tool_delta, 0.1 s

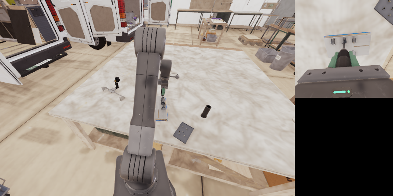R 123 568 681, 0 100 -1, -5 -1 -100, 32. Base. Camera 736, 0 68 73, 100 0 0

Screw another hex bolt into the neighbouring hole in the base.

R497499502501500500490 B500500500
